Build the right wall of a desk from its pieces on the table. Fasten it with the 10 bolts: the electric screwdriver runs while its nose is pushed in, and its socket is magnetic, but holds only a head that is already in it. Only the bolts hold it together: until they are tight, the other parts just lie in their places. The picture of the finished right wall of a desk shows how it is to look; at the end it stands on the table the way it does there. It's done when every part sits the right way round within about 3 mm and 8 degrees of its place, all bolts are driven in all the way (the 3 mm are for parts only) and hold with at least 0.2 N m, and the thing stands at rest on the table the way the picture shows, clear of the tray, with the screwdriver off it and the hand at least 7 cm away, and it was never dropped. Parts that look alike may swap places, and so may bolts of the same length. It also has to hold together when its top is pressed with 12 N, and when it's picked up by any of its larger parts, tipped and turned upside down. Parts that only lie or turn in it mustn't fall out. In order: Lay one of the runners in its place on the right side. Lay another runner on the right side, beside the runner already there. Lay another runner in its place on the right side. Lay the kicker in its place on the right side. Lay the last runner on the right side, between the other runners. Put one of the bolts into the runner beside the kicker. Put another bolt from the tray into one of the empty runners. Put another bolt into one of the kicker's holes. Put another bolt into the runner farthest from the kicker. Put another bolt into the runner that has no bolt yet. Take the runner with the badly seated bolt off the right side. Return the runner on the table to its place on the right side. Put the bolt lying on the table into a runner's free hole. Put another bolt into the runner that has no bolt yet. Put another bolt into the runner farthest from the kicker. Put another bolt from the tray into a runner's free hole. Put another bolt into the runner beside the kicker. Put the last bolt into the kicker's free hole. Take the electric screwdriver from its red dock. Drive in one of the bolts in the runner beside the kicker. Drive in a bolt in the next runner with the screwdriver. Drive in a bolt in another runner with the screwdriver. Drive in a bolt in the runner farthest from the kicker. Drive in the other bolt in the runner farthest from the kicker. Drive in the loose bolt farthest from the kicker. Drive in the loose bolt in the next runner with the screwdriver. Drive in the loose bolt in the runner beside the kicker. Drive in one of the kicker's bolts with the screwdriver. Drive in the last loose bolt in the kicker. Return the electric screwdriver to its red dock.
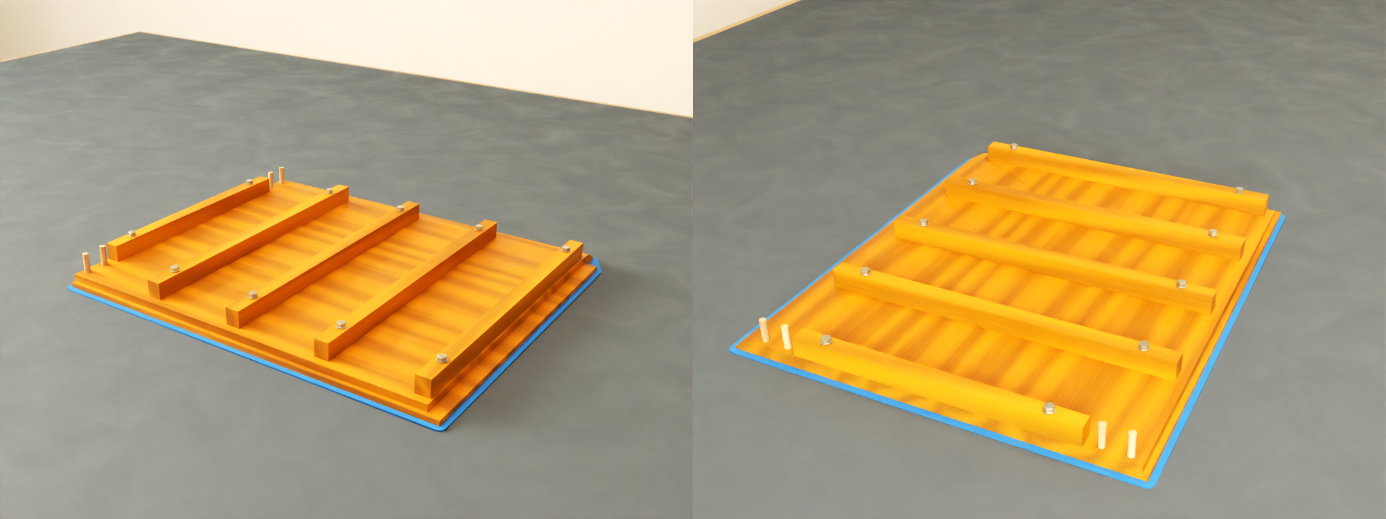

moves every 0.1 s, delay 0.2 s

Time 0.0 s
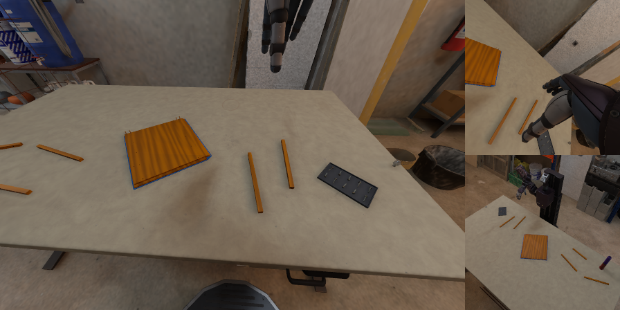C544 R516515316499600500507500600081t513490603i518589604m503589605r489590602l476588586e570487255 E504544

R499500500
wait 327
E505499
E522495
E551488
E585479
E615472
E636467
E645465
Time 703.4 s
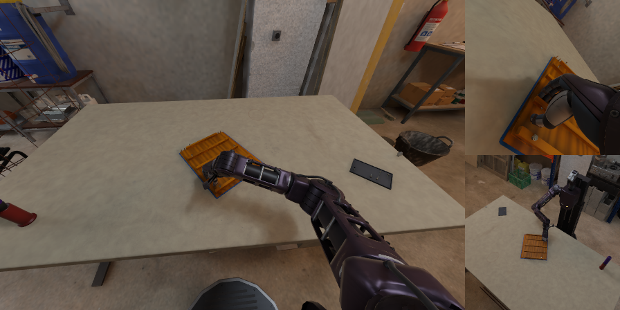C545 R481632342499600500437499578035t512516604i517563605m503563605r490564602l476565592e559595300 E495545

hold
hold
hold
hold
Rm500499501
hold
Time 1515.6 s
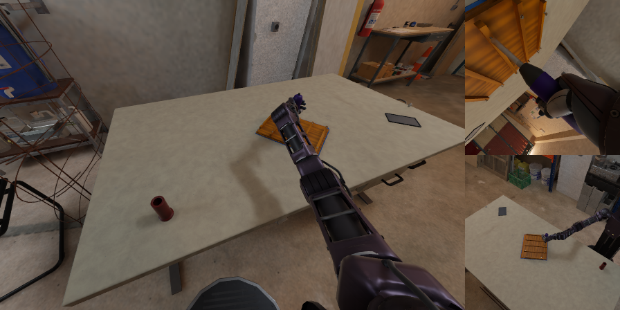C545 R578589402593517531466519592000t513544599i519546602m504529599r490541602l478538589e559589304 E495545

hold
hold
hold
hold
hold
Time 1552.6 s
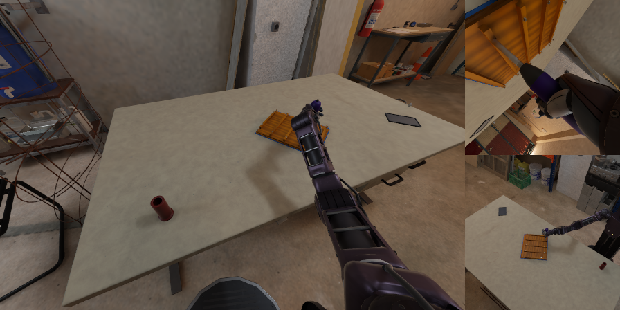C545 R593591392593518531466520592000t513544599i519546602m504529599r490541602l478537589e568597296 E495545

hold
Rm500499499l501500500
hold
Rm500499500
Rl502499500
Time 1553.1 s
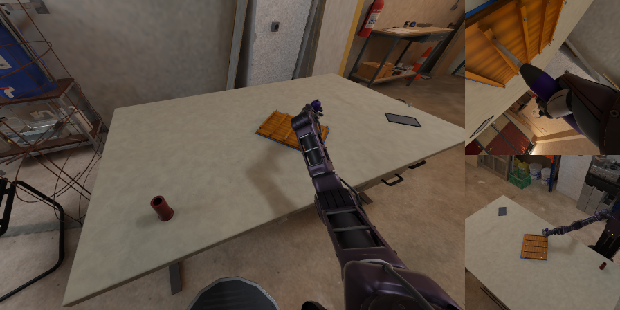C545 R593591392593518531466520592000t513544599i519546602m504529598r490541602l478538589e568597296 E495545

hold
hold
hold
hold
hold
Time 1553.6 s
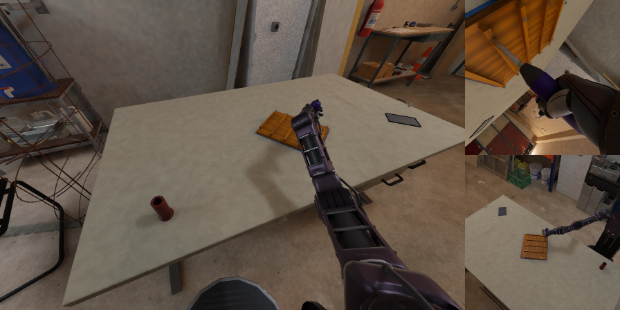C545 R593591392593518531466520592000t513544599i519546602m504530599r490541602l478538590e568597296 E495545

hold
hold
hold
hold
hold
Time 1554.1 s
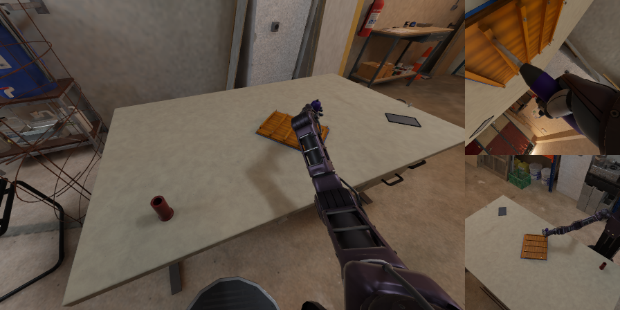C545 R593591392593518531466520592000t513544599i519546602m504530599r490541602l478538590e568597296 E495545

hold
Rl502499499
hold
hold
Rl502499499
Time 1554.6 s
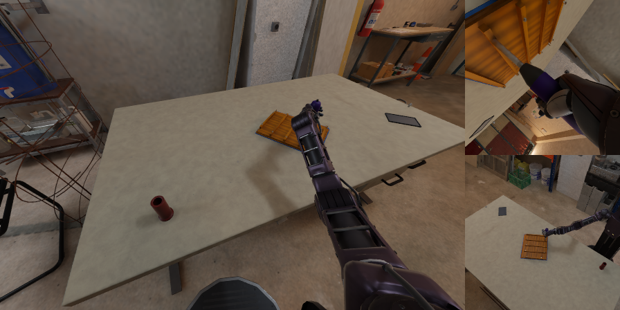C545 R593591392593518531466520592000t513544599i519546602m504530599r490541602l478538589e568597296 E495545

hold
Rl501498499
Rl501499500
Rm500498498
Rl501500500
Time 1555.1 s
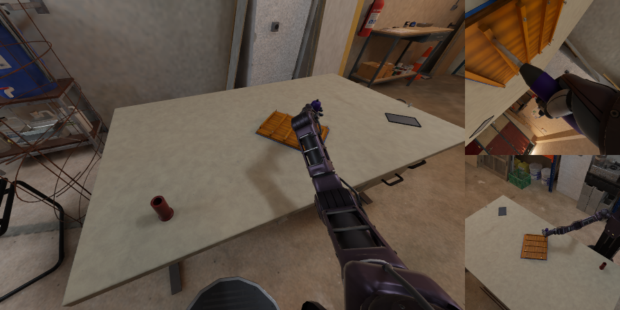C545 R593591392593518531466520592000t513544599i519546602m504530599r490541602l478537589e568597296 E495545

hold
Rm500499499
Rm500499500
hold
hold
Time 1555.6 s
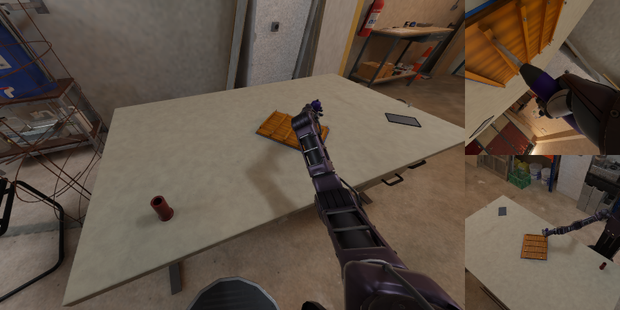C545 R593591392593518531466520592000t513544599i519546602m504529598r490541602l478538589e568597296 E495545

hold
hold
hold
hold
hold
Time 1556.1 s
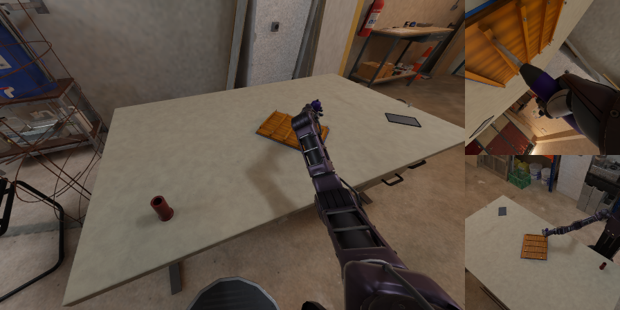C545 R593591392593518531466520592000t513544599i519546602m504530599r490541602l478538589e568597296 E495545

hold
hold
hold
hold
hold
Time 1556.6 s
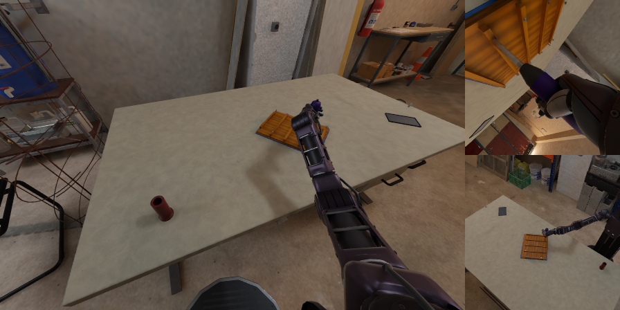C545 R593591392593518531466520592000t513544599i519546602m504530599r490541602l478538589e568597296 E495545

hold
hold
Rm500498498
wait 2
Rm500499499
Rt507519489m500499500
hold
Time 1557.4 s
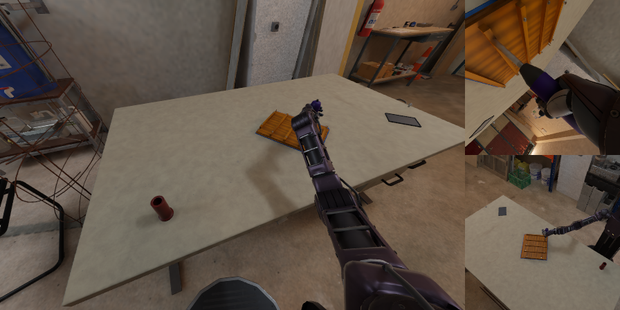C545 R593591392593518531466520592000t513544599i519546602m504529599r490541602l478538589e568597296 E495545

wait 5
Rm500498498
hold
hold
Rm500499499
hold
hold
R499502499
R499499499
R502495498m500499500
R507490495
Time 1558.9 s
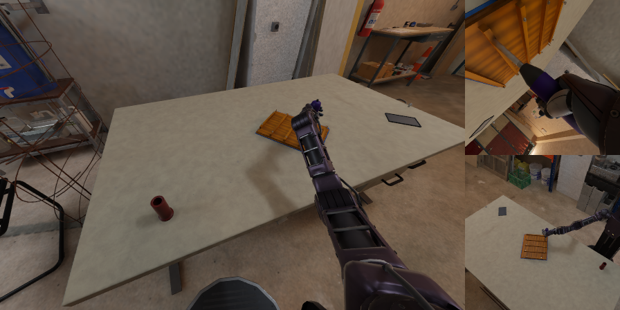C545 R593590392593518531466520592000t513544599i519547602m504529598r490541602l478538589e568597296 E495545

R514487490
R522483484t506518490m500498499
R525487481
R525492482
R520497486
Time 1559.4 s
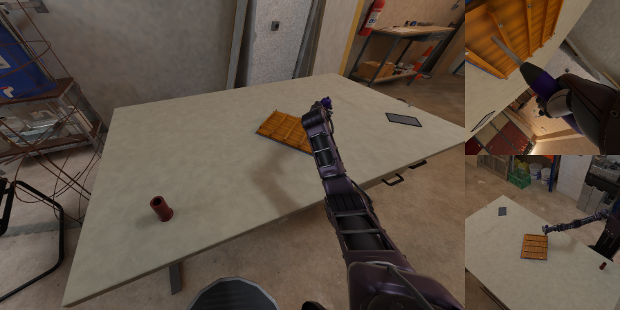C546 R601585386594517531466520592000t513545599i519547602m504530599r490541602l478538589e575597292 E495545

R513498490
R507498493
hold
hold
hold
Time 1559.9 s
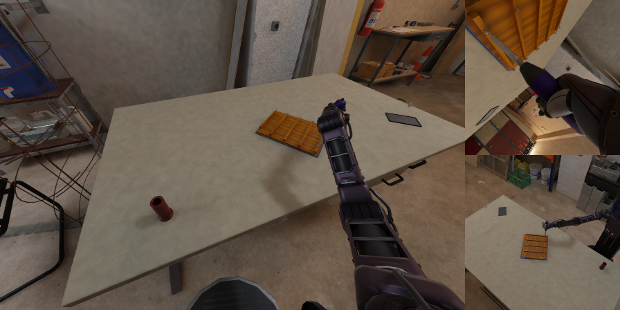C546 R608584382594517531466520592000t513544599i519547602m504530599r490541602l478538589e581597287 E495545

hold
hold
hold
Rl500499500
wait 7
Rl502499499
hold
hold
Rl501499500
hold
hold
hold
hold
hold
Rl500499499
hold
hold
Rt506518490
hold
hold
hold
hold
hold
hold
Rm501497498
hold
Rm500498498
Rm500499500l501499500
hold
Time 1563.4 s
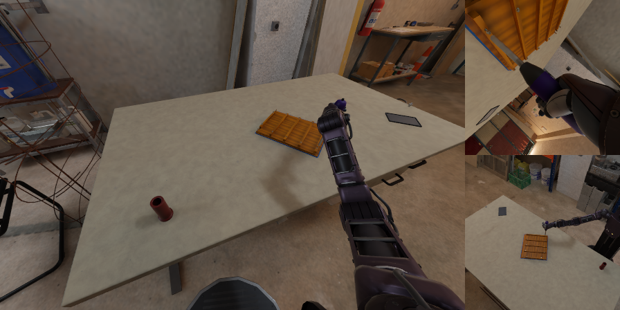C546 R608585382594517531466521592000t513544599i519547602m505529598r490541602l478538589e581597287 E495545

hold
Rm500498498
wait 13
Rm500499500
hold
hold
hold
Rm500498498
hold
hold
hold
hold
hold
hold
hold
Rm500499500
hold
hold
hold
Rm500498498
hold
hold
hold
hold
Rm500499500
hold
hold
Rm500498499
hold
hold
hold
hold
hold
hold
hold
hold
hold
R499499499
R498500499
R497501499
R498501499
R498501498
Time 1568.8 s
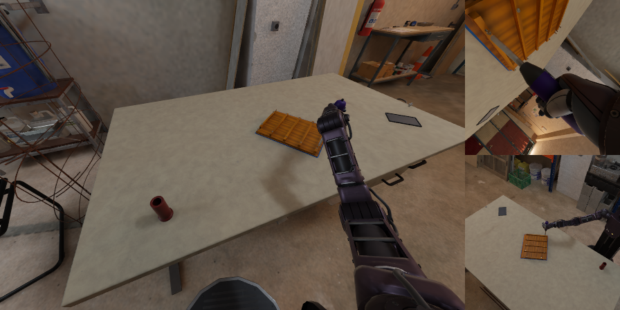C546 R608585382594517531466521592000t513544599i519547602m504529599r490541602l478538589e580598287 E495545

R499501498m500498498
R499500499
R499500499
hold
R499499499
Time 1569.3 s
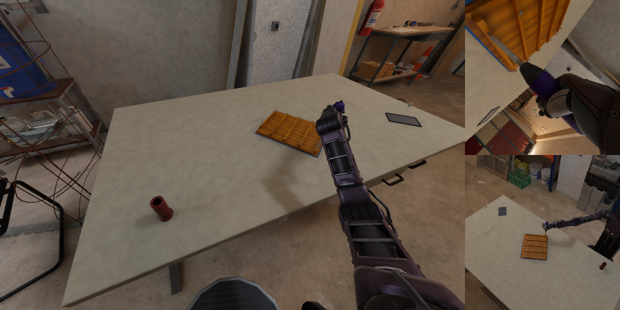C546 R608587382594517531466521592000t513544599i519547602m504529598r490541602l478538589e580598287 E495545

R499499499
hold
R499499499
R499499499
R499499498
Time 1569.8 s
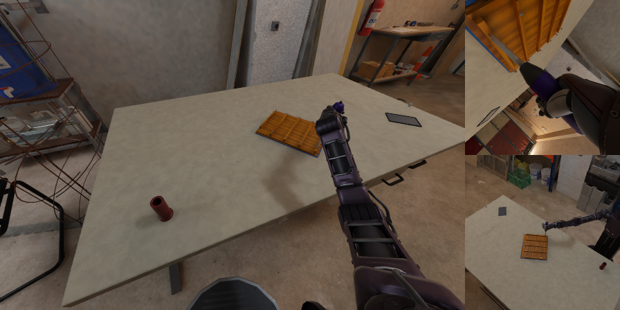C546 R608587382594517531466521592000t513544599i519547602m504529598r490541602l478538589e580599287 E495545

R499499498m500499500
hold
R499500499
Rm500498498
hold
R499500499
Rm500498499
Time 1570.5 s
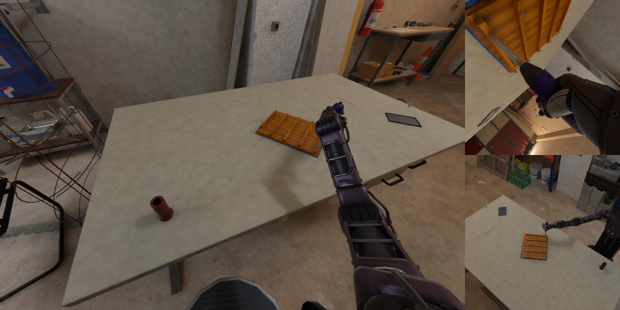C545 R608588382593517531466520592000t513544599i519547602m504530599r490541602l479538589e580599287 E495545

Rm500499500l502499499
hold
hold
Rt506518490m500498499l501498500e506497498
Rl500499500
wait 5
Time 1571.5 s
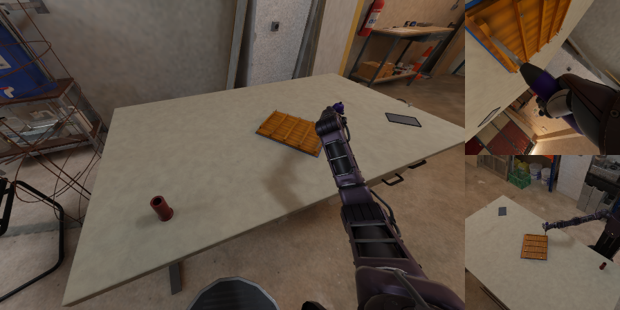C545 R608588382593517531466520592000t513544599i519547602m504529599r490541602l478538589e582598287 E495545

hold
hold
hold
hold
hold
Rm500498498
hold
hold
hold
Rl502499500
hold
hold
hold
hold
hold
Rm500499500
hold
hold
hold
hold
Rm500498498
hold
hold
Rm500499499
Rm500499500
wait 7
Rm500498498
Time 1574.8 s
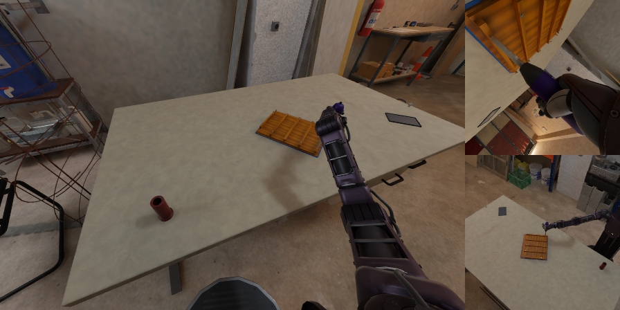C545 R608588382593518531466520592000t513544599i519547602m504530599r490541602l478538590e582598287 E495545

hold
hold
Rm500499499
Rm500499500
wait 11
Rl501499499
hold
hold
Rm500498498
hold
hold
Rm500499499
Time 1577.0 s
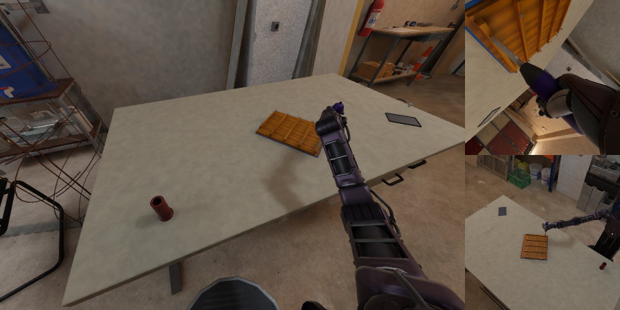C545 R608588382593517531466520592000t513544599i519547602m504529598r490541602l478538589e582598287 E495545

Rm500499500
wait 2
Rm500498499
R499500499
R499501499
R499502500
R499502500
hold
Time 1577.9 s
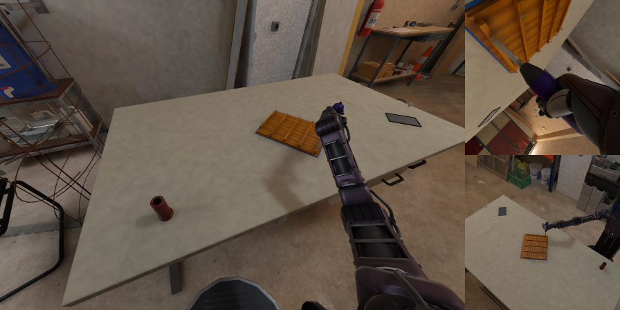C545 R608588382593517531466520592000t513544599i519547602m504529599r490541602l478538589e582598287 E495545

R499502499
hold
R499502500
hold
R499503500
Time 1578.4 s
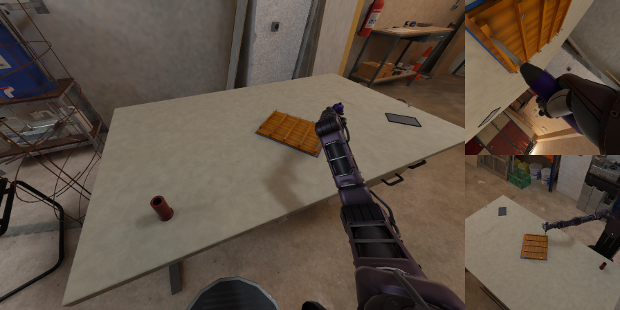C545 R608588382593518531466520592000t513544599i519547602m504529599r490541602l478538589e582598287 E495545

hold
hold
hold
hold
hold
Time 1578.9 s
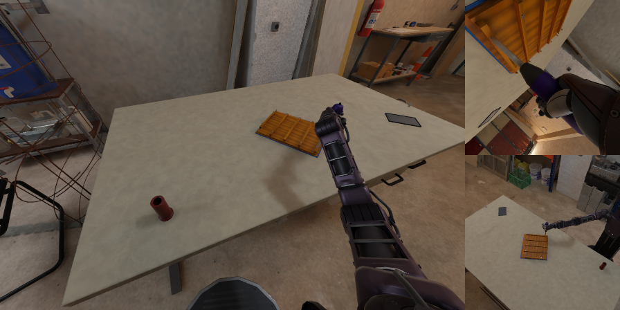C545 R608589382593518531466520592000t513544599i519547602m504529599r490541602l478538589e582598287 E495545

R499503499
hold
hold
hold
R499502500
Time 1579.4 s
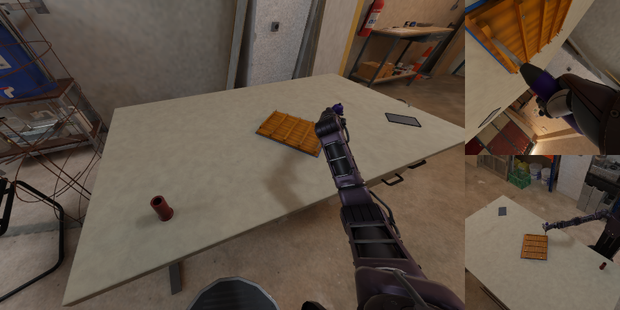C545 R608589382593518531466520592000t513544599i519547602m504529599r490541602l478538589e582598287 E495545

hold
hold
hold
hold
hold
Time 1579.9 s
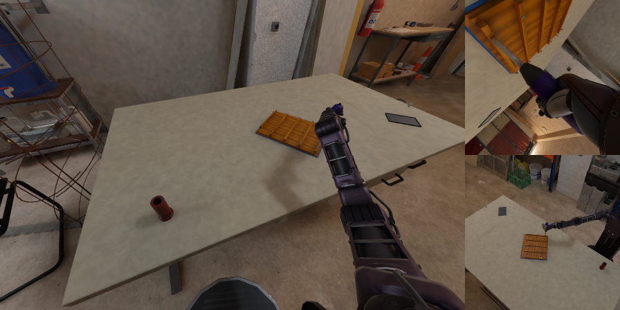C545 R608589382593518531466520592000t513544599i519547602m504529599r490541602l478538589e582598287 E495545

hold
hold
hold
hold
hold
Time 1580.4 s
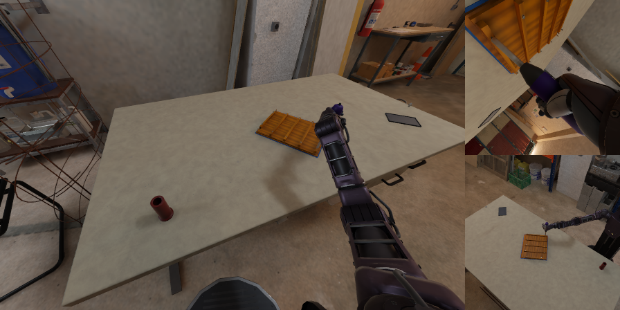C545 R608589382593518531466520592000t513544599i519547602m504529599r490541602l478538589e581598286 E495545

hold
hold
hold
hold
hold
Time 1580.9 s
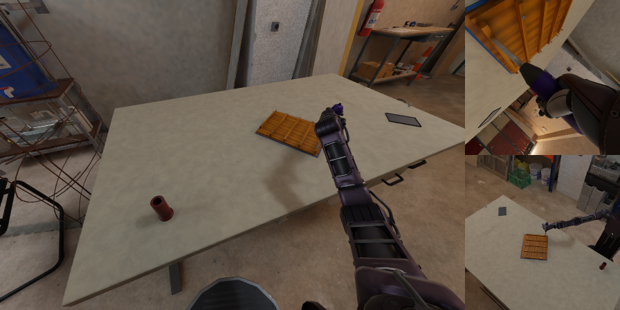C545 R608589382593518531466520592000t513544599i519547602m504529599r490541602l478538589e581598286 E495545

hold
R499502499
R499503499
hold
hold
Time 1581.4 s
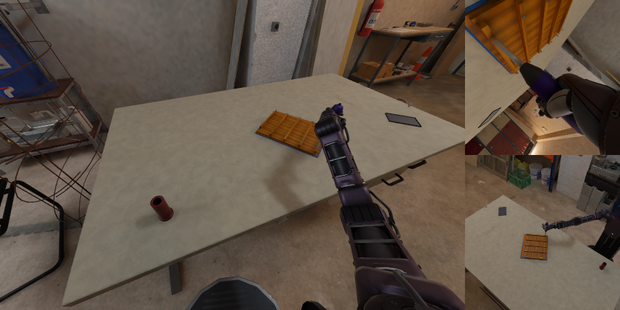C545 R608589382593518531466520592000t513544599i519547602m504529599r490541602l478538589e581599286 E495545

R499503500
hold
Rm500498498
R499503500
hold
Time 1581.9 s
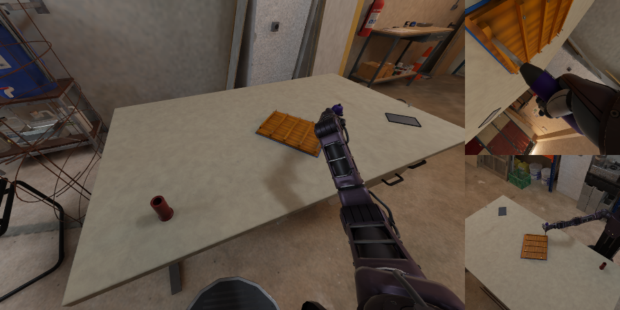C545 R608590382593518531466520592000t513544599i519547602m504529599r490541602l478538589e581599286 E495545

hold
hold
R499503499
hold
Rm500498499
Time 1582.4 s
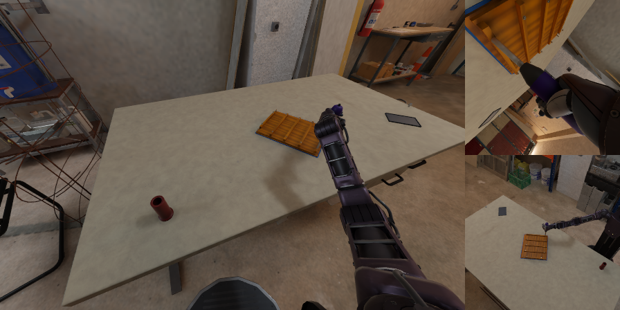C545 R608590382593518531466520592000t513544599i519547602m504529598r490541602l478538589e581599286 E495545

R500503500
hold
R499503500
hold
hold
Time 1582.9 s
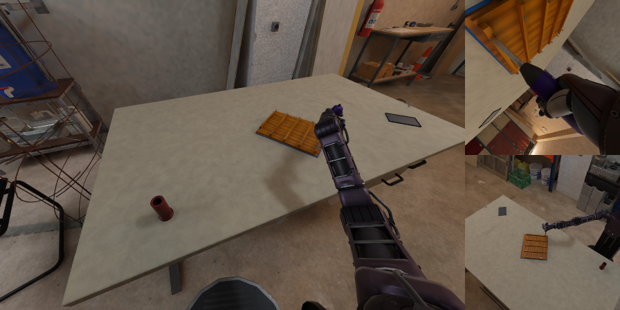C545 R608590382593518531466520592000t513544599i519547602m504529598r490541602l478538589e581599286 E495545

hold
R499504499
hold
R499503500
hold
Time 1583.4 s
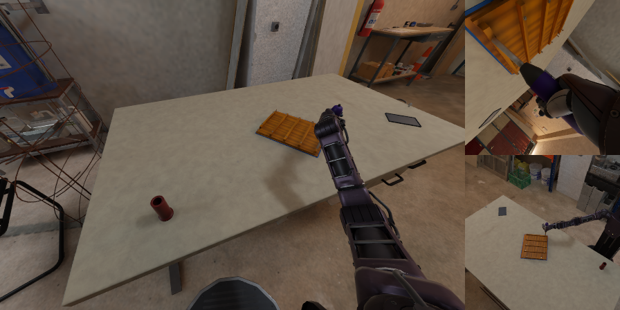C545 R608590382593518531466520592000t513544599i519547602m504529598r490541602l478538589e581599286 E495545

hold
hold
hold
Rm500499499
hold
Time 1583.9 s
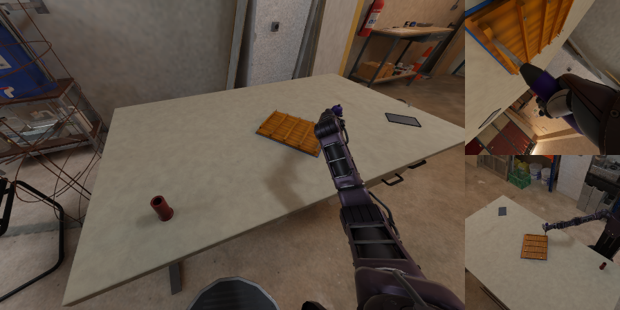C545 R608590382593518531465520592000t513544599i519547602m504529598r490541602l478538589e581599286 E495545

R499504500
hold
R499503499
hold
hold
hold
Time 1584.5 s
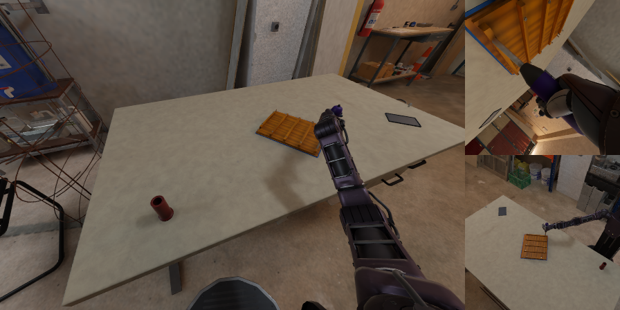C545 R608590382593518531466520592000t513544599i519547602m504529598r490541602l478538589e581599286 E495545

hold
R499504500
Rm500499500
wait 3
Rm500498499
Re506497497
hold
R500503500
hold
hold
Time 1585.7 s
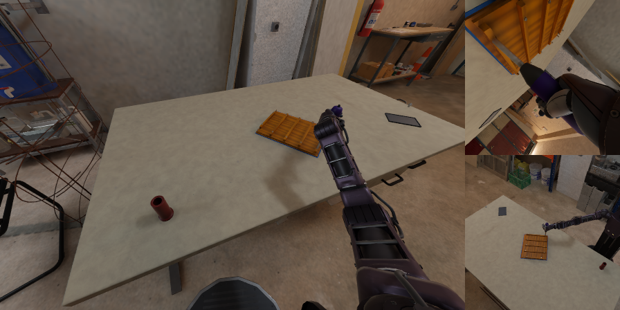C545 R608591382593518531466520592000t513544599i519547602m504529599r490541602l478538589e583598286 E495545

hold
hold
hold
hold
hold
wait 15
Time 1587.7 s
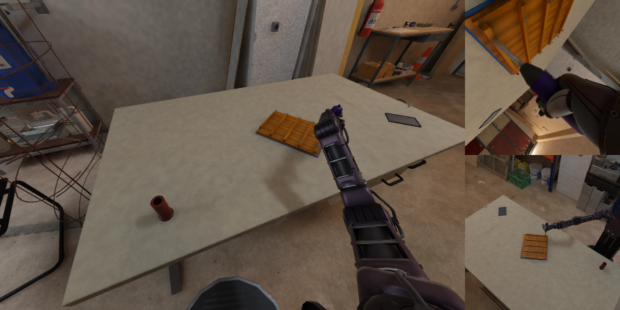C545 R608591382593518531466520592000t513544599i519547602m504529599r490541602l478538589e583598286 E495545

hold
hold
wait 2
Rm500498498
hold
hold
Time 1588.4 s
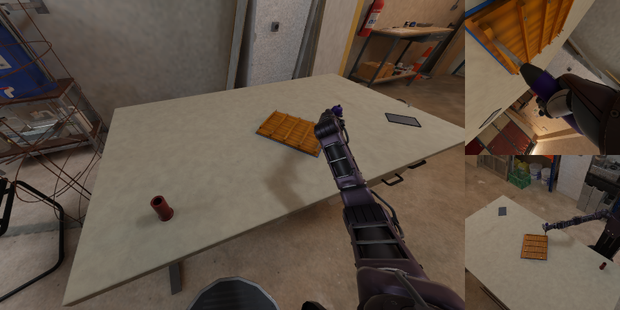C545 R608591382593518531466520592000t513544599i519547602m504529598r490541602l478538589e583598286 E495545

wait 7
Rt507518489
hold
hold
Rt506518490m500499500
hold
Rl502499499
Rm500498499
hold
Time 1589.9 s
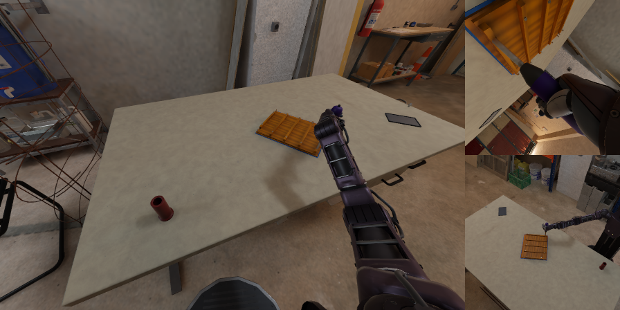C545 R608591382593518531466520592000t513544599i519547602m504529599r490541602l478538589e583598286 E495545

Rl501499500
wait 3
R499501499
R499497499
R497492499500499499500l501499500
R493487499500497499500
R487481498500493499500
R479477495500490500500l501500500
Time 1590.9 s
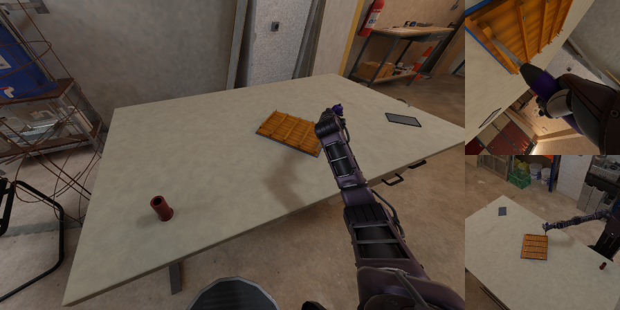C546 R607589382593518532465521591000t513544599i519547602m504529599r490541602l478538589e583597285 E495545

R476481495500489500500
R474486497500489500500
R478489498500491501500l501499499
R484492499500494501500l501498499
R491495499500497500500
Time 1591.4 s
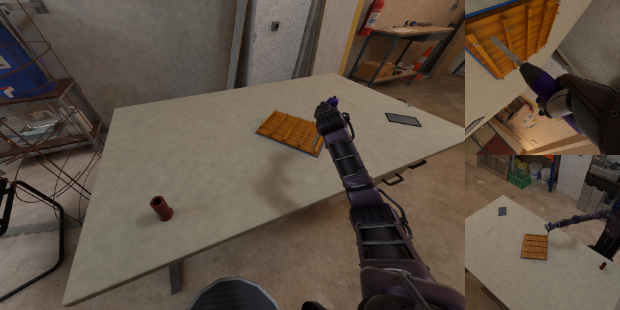C546 R595581381586517548449521583000t513544599i519547602m504529599r490541602l478539590e586596284 E495545

R496497499500498500500
Rm500498498l501500500
hold
hold
Rl501498499
